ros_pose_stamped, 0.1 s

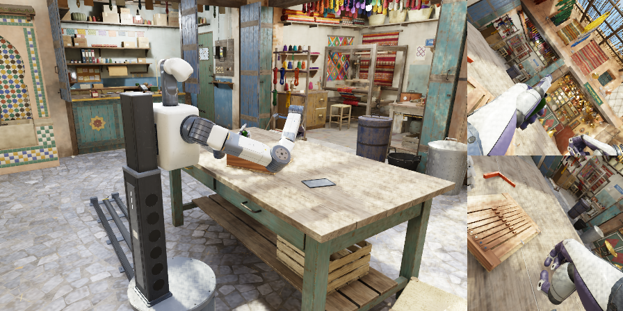R 660 -220 173, 0 0 -100, 82 57 0, 1, tips 17 35 106, 18 59 108, 6 43 74, -10 40 66, -21 39 60. L 577 4 205, 58 -78 23, -76 -62 -18, 0, tips 67 -94 79, 21 -44 86, 5 -36 78, -11 -33 74, -28 -42 76. Base. Camera -670 -1299 609, 62 73 -28, 76 -64 -1
right_pose: {position: {x: 0.6605, y: -0.2202, z: 0.1731}, orientation: {x: 0.462, y: 0.887, z: 0.000, w: 0.001}}
right_gripper: {position: 0.0015}
right_thumb: {thumb_x: 0.0174, thumb_y: 0.0347, thumb_z: 0.1062}
right_index: {index_x: 0.0182, index_y: 0.0592, index_z: 0.1076}
right_middle: {middle_x: 0.0063, middle_y: 0.0431, middle_z: 0.0736}
right_ring: {ring_x: -0.0096, ring_y: 0.0400, ring_z: 0.0657}
right_little: {little_x: -0.0214, little_y: 0.0395, little_z: 0.0596}
left_pose: {position: {x: 0.5767, y: 0.0043, z: 0.2047}, orientation: {x: 0.524, y: -0.329, z: 0.732, w: 0.285}}
left_gripper: {position: 0.0000}
left_thumb: {thumb_x: 0.0671, thumb_y: -0.0945, thumb_z: 0.0791}
left_index: {index_x: 0.0213, index_y: -0.0440, index_z: 0.0862}
left_middle: {middle_x: 0.0048, middle_y: -0.0360, middle_z: 0.0781}
left_ring: {ring_x: -0.0112, ring_y: -0.0328, ring_z: 0.0737}
left_little: {little_x: -0.0284, little_y: -0.0425, little_z: 0.0761}
base: {forward: 0.0000, left: 0.0000, turn_left: 0.000}

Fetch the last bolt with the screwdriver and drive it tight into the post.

right_pose: {position: {x: 0.6602, y: -0.2203, z: 0.1734}, orientation: {x: 0.462, y: 0.887, z: 0.000, w: 0.001}}
right_gripper: {position: 0.0013}
right_thumb: {thumb_x: 0.0175, thumb_y: 0.0354, thumb_z: 0.1063}
right_index: {index_x: 0.0181, index_y: 0.0591, index_z: 0.1075}
right_middle: {middle_x: 0.0062, middle_y: 0.0432, middle_z: 0.0738}
right_ring: {ring_x: -0.0096, ring_y: 0.0400, ring_z: 0.0658}
right_little: {little_x: -0.0214, little_y: 0.0395, little_z: 0.0597}
left_pose: {position: {x: 0.5766, y: 0.0042, z: 0.2032}, orientation: {x: 0.526, y: -0.331, z: 0.730, w: 0.284}}
left_thumb: {thumb_x: 0.0640, thumb_y: -0.0950, thumb_z: 0.0802}
left_index: {index_x: 0.0214, index_y: -0.0439, index_z: 0.0831}
left_middle: {middle_x: 0.0048, middle_y: -0.0365, middle_z: 0.0727}
left_ring: {ring_x: -0.0113, ring_y: -0.0334, ring_z: 0.0699}
left_little: {little_x: -0.0284, little_y: -0.0422, little_z: 0.0746}
base: {forward: 0.0001, left: 0.0000, turn_left: 0.000}
